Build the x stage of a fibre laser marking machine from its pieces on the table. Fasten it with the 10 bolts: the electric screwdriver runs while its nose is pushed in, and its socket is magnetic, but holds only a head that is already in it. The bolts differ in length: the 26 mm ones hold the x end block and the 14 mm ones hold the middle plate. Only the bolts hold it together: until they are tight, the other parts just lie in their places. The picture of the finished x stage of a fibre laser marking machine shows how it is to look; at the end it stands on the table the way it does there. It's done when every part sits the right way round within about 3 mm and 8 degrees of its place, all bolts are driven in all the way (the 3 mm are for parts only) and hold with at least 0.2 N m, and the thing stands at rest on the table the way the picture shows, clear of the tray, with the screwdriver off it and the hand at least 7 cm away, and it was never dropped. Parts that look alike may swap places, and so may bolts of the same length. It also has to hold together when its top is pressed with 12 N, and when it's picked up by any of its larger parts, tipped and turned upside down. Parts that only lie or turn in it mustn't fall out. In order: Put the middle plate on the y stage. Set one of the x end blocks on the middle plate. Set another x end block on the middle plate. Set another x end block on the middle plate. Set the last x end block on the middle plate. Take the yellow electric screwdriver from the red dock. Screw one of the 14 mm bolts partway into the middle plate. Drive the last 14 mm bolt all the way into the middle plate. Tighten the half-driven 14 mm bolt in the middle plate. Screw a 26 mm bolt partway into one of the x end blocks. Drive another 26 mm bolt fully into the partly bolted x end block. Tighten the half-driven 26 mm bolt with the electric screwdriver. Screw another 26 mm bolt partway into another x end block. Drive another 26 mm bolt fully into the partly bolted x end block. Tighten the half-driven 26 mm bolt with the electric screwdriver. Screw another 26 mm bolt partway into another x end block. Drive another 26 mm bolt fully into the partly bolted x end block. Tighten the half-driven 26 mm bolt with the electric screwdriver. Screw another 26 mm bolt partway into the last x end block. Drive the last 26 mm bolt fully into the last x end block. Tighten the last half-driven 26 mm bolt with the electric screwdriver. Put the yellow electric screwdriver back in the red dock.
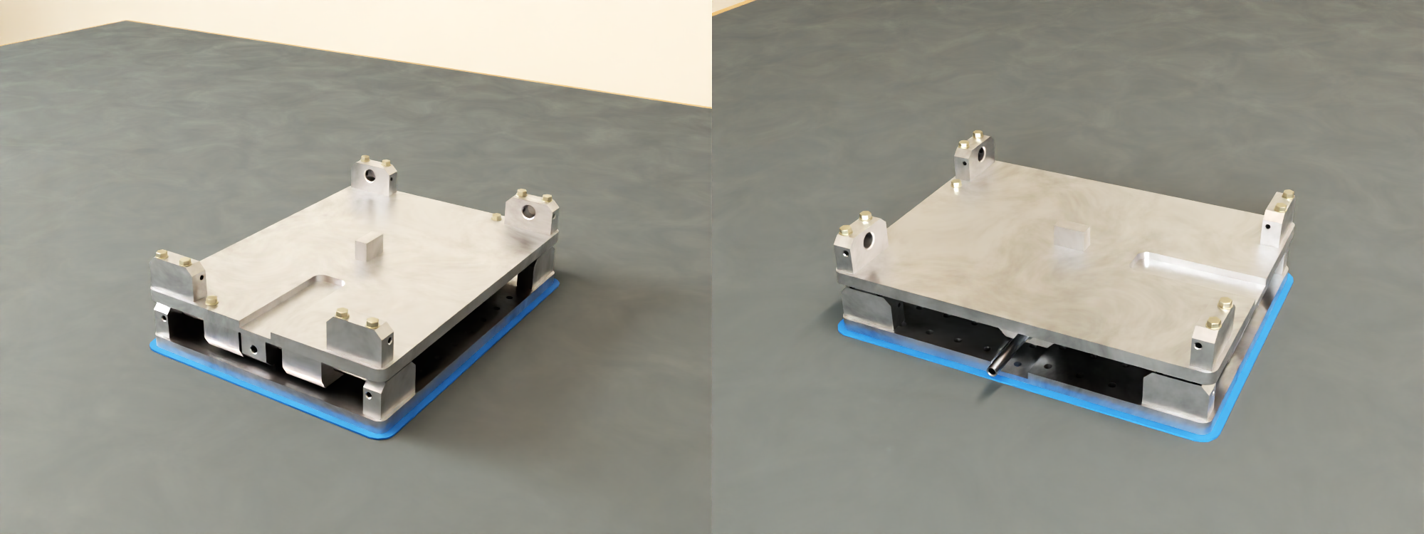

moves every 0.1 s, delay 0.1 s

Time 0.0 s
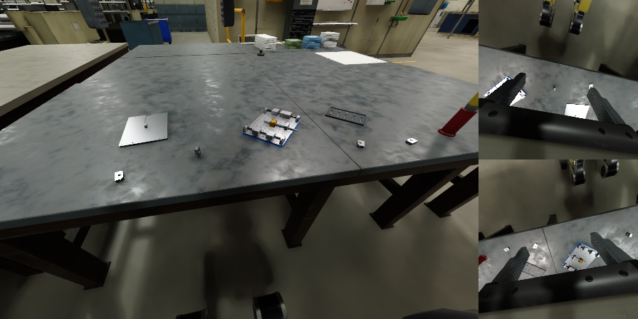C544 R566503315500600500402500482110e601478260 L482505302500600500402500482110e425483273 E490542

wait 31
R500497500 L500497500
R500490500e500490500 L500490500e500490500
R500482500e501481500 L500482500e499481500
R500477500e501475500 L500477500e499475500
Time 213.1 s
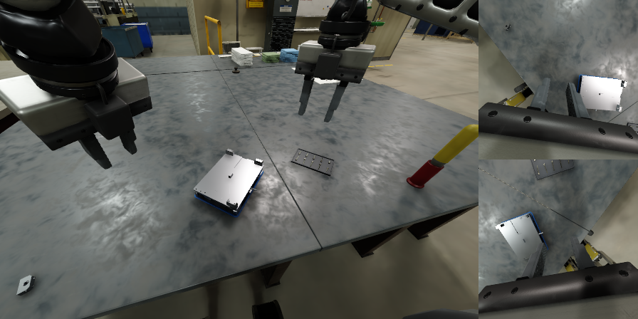C544 R543546332501600500582499443044e601512295 L453545299472594519557500582030e400495267 E490542

R512499496500503500500 L508500505500503500500 B500500453
R511499496500503500500 L508500504500503500500e507496503 B500500448
R510500496500502500500 L508500504500502500500 B500500443
R509500496500502500500 L508500504500502500500 B500500438
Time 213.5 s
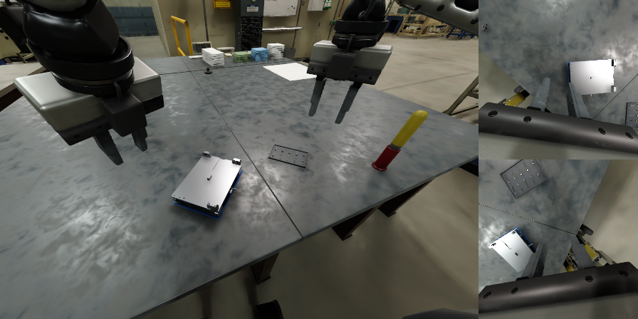C544 R547546330500600500580500440044e604513292 L456545301473594520560500580030e403494269 E490542

R509500496500503500500 L507500503500503500500 B500500433
R508500496 L506500503 B500500429
R508500497500502500500 L506500503501502500500 B500500426
R507500497 L505500503 B500500424
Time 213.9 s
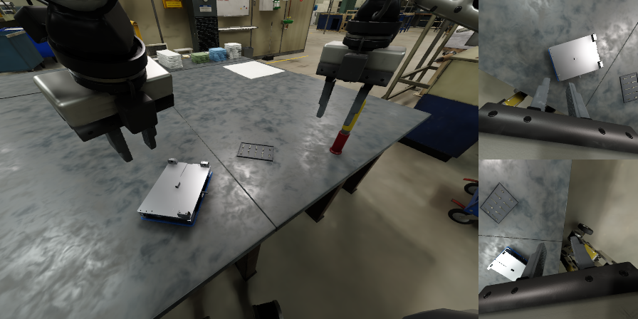C544 R551546329500600500578500437044e607514290 L459545303473594521563500578030e405494270 E490542

R506500497500501500500 L504499502500501500500 B500500421
R505500498500501500500 L503500501500502500500 B500500419
R504500498500501500500 L503500501 B500500417
R503500498500501500500 L503500501 B500500416
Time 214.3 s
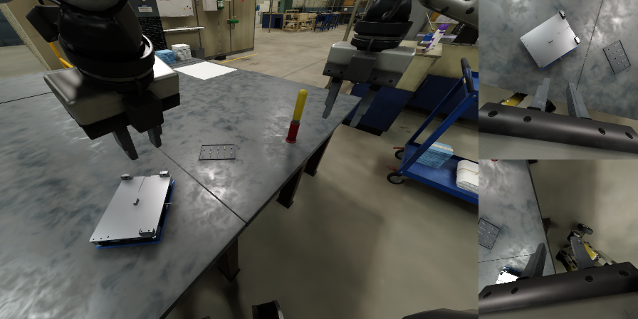C544 R553546328500600500577500436044e609515288 L461545304474594522564500577030e406494271 E490542

L502500501 B500500416
R501500500 B500500417
B500500418
R499500500 L499500499 B500500419
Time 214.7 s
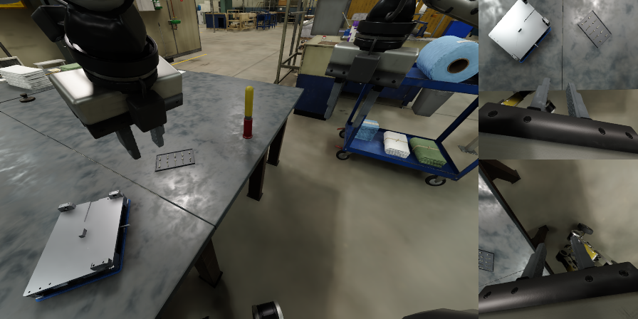C544 R554546327500600500577500436044e609515288 L461545304474594522564500577030e407494272 E490542

R498500501 L498500499 B500500421
R497500501 L498500499 B500500423
R496500502500499500500 L497500499500499500500 B500500426
R496500502 L496500498 B500500430
